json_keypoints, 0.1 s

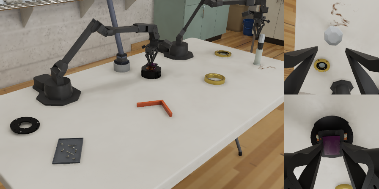R 186 66 82, 1 0 -100, -45 89 -1, 33. L 488 712 195, 1 0 -100, 25 -97 0, 60. Camera 1310 -1138 703, -63 63 -45, 70 71 2
{"right": {"points": [184.4, 66.4, 201.9, 197.8, 42.8, 82.1, 173.9, 89.8, 81.7]}, "left": {"points": [486.9, 711.9, 314.7, 497.9, 673.6, 194.7, 477.6, 750.6, 194.7]}}

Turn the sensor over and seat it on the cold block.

{"right": {"points": [183.9, 66.4, 199.7, 196.3, 44.5, 79.9, 174.2, 87.9, 79.6]}, "left": {"points": [487.0, 711.8, 314.7, 497.9, 673.2, 194.7, 477.5, 750.8, 194.7]}}
